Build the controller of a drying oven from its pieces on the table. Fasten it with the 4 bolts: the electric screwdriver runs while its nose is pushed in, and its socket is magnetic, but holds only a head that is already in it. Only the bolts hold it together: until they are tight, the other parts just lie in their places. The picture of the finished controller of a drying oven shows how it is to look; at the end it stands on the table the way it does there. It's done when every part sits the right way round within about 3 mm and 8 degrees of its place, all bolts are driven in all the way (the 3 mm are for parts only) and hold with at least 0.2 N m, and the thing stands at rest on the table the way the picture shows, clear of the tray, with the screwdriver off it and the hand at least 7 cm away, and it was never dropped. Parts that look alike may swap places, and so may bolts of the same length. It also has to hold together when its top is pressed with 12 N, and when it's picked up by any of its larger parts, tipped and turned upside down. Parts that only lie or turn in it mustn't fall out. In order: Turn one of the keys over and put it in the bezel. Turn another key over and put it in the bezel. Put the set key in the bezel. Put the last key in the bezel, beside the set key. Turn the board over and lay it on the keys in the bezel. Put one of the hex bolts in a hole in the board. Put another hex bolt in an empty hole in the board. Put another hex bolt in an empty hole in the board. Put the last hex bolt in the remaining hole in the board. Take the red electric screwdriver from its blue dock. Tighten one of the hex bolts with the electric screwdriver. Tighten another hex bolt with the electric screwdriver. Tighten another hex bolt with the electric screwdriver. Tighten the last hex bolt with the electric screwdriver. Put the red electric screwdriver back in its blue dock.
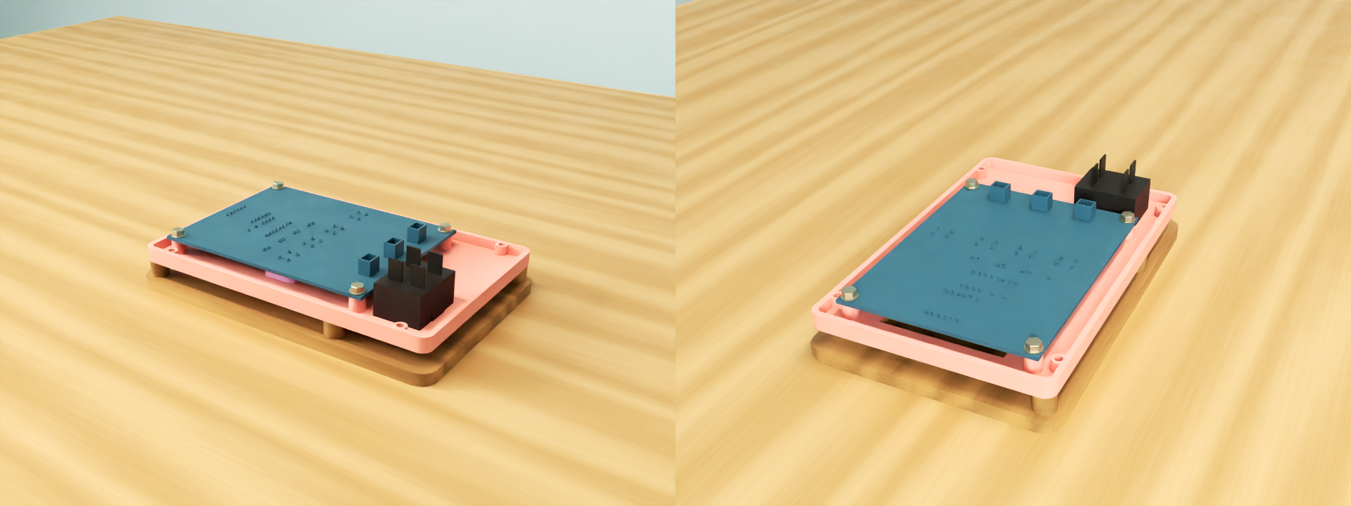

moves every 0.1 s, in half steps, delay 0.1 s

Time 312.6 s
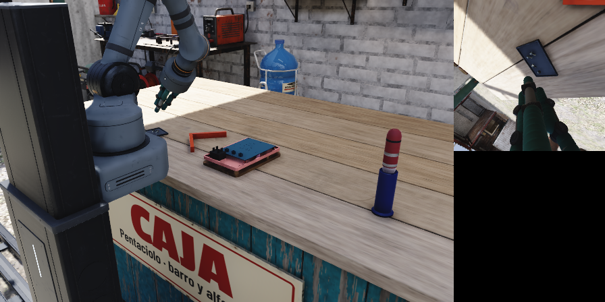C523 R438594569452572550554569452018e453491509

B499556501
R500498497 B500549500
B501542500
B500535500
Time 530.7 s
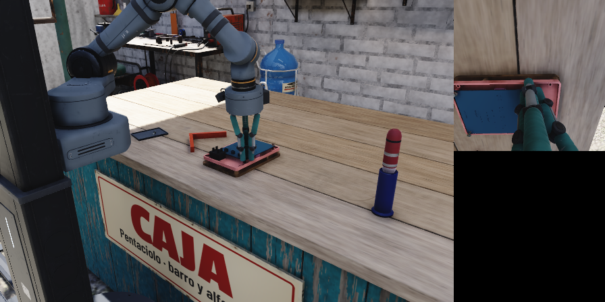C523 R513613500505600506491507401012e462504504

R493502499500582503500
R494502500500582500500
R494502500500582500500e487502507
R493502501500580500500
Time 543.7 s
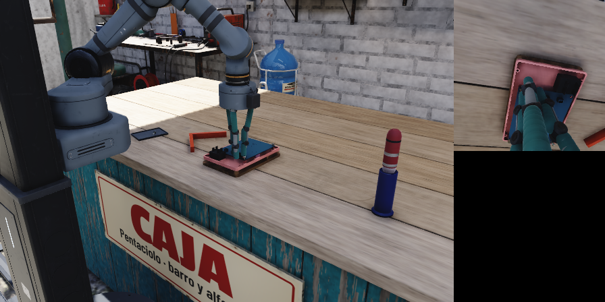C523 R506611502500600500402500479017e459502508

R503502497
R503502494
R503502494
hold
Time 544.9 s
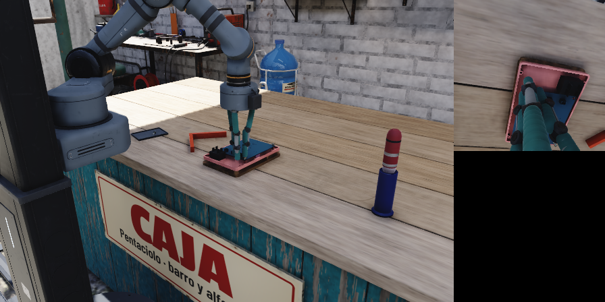C523 R507611500500600500402500479017e460502507

R501484501
R504480499
R510482493
R514488492
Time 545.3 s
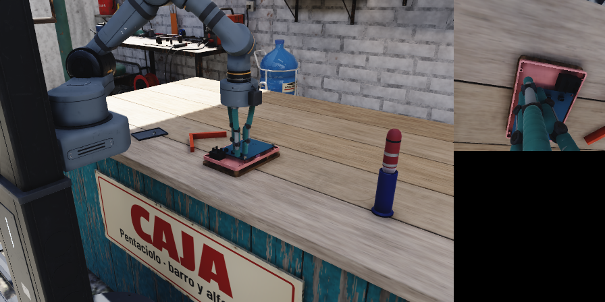C523 R507608500500600500402500479017e459501507

R516494493
R513498496
hold
hold
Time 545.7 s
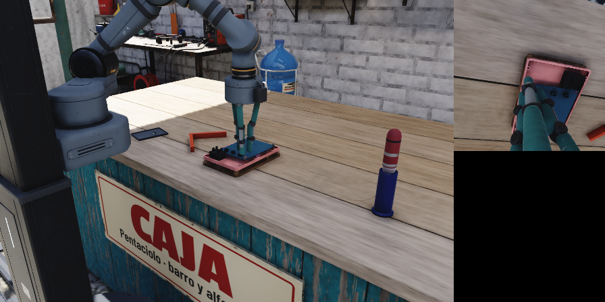C523 R510606499500600500402500479017e461501506

hold
hold
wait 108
R494496506500498500500
R486492514500496500500
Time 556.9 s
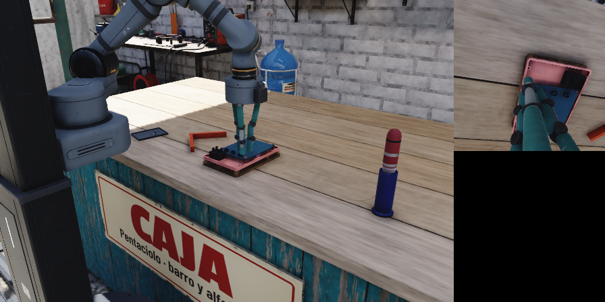C523 R510606499500600500402500479017e461501506

R472484528500492500500
R457476542500488500500
R443474554500482500500e441478525
R435474559500480500500
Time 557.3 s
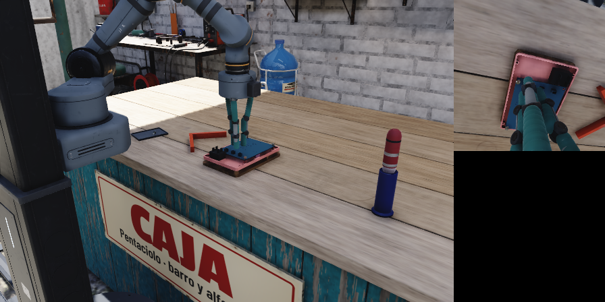C523 R505603504500600500404500473017e455497509

R429478562499480501500
R432482565500478503500
R431484569501478501500
R426486571501478501500
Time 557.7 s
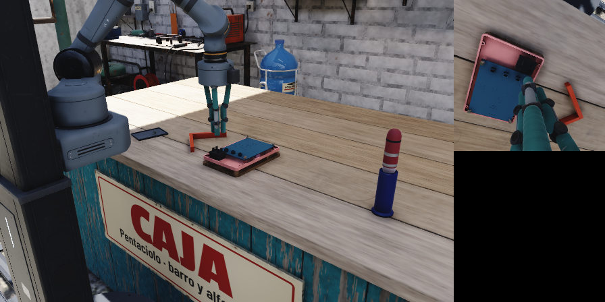C523 R490598518501600500409500458017e440492515

R423490571500478503500
R426498571499478501500
R429504571500480500500
R431504569501480501500
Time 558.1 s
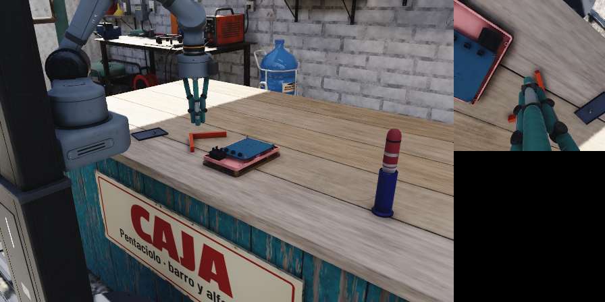C523 R474596534501600500418500443017e427488521

R431504569501478501500
R431506569501478501500
R431510569501478501500
R431514566501478501500e465512524
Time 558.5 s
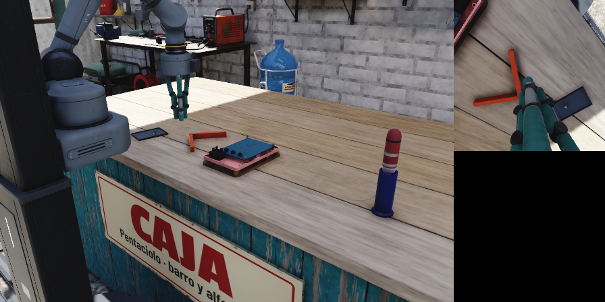C523 R459597549501600500428500431017e418487526

R433518566500478500500
R433520566500480500500
R436524566501480501500
R440528562501482501500
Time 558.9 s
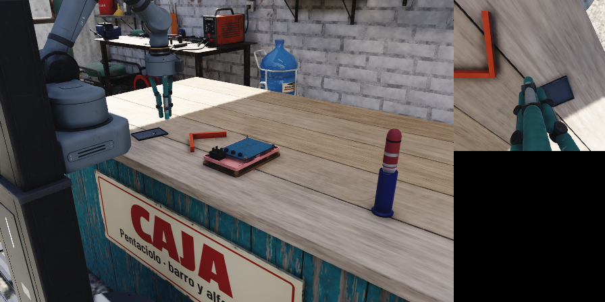C523 R444601564501600499440500420017e411490532

R452534548501486501500
R466536534501490501500
R483532517503494500500
R494522506
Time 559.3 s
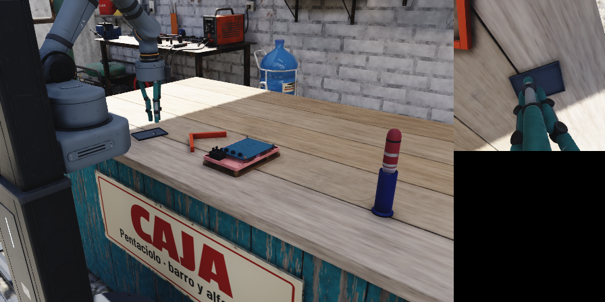C523 R433608574500600499449499414017e408494540

R500510500
R500502500
hold
hold
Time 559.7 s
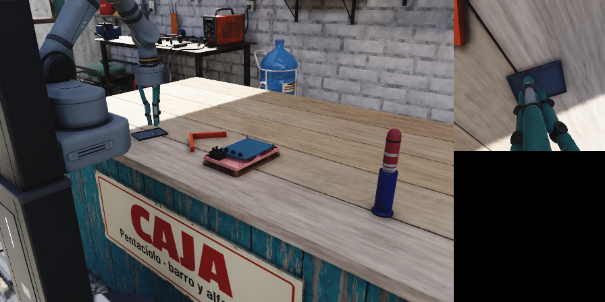C523 R432611575500600500450500413017e408496541

hold
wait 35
R500504503500498500500
R503512508500496500500
R503522514500496500500
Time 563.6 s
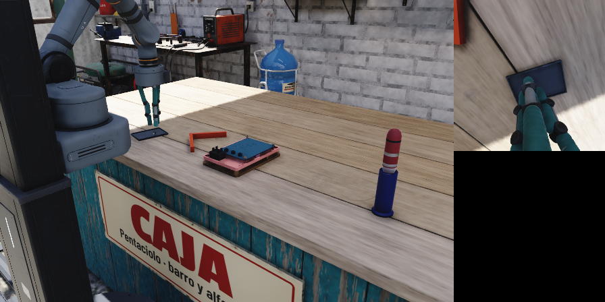C523 R433612576500600500451500413017e408496541

R497530517500496500500
R496532516500496500500
R497528508
R497520503
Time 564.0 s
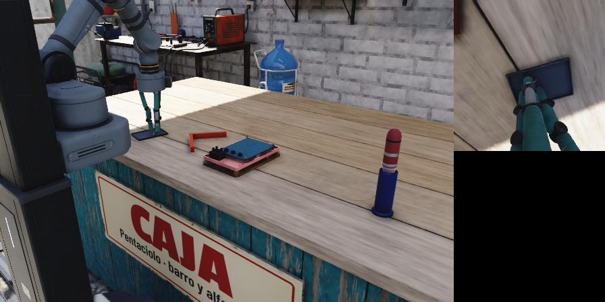C523 R432617579500600500453500412017e410500546

R499512501
R501506501
hold
R500500500
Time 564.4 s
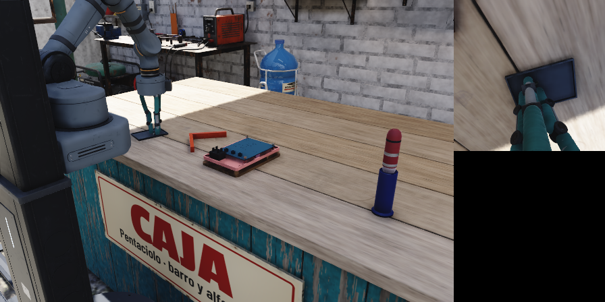C523 R432621579500600500454500411017e411502547

R499500499500500500490
hold
R500500500
hold
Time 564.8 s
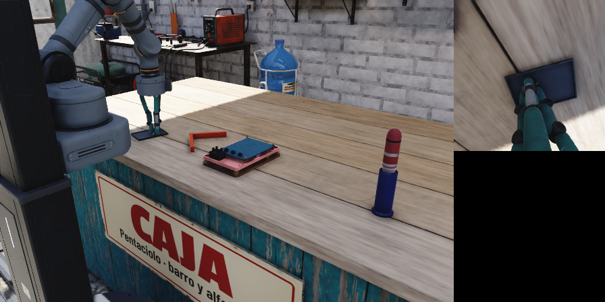C523 R432621579500600500453500411013e411502547

hold
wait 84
R500498500
R501492501
R503486500500498503500
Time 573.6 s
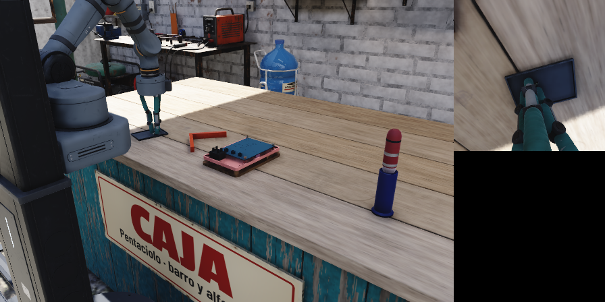C523 R432620579500600500453500411012e411502547

R507480501499494510500
R513478504496488518500
R521482510493480530500
R527488513494472540500
